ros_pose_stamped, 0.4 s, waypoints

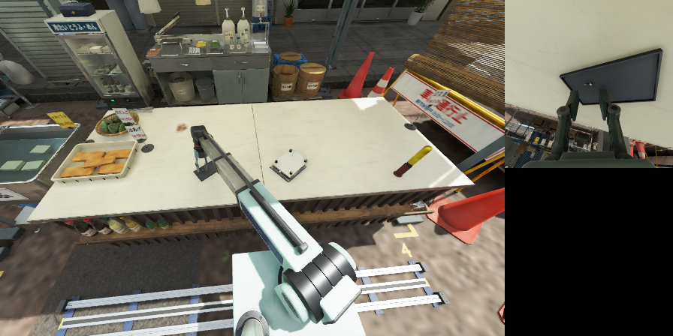R 680 410 36, -38 10 -92, 24 -95 -20, 34. Base. Head -5 52. Camera 29 163 852, 61 -6 -79, -9 -100 0
pose: {position: {x: 0.6804, y: 0.4101, z: 0.0357}, orientation: {x: -0.970, y: -0.140, z: 0.183, w: 0.078}}
gripper: {position: 0.0340}
base: {forward: 0.0000, left: 0.0000, turn_left: 0.000}
head: {pan: -0.094, tilt: 0.915}

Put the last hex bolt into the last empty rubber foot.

pose: {position: {x: 0.6858, y: 0.4090, z: 0.0444}, orientation: {x: -0.918, y: 0.103, z: 0.353, w: 0.149}}
base: {forward: 0.0000, left: 0.0002, turn_left: 0.000}
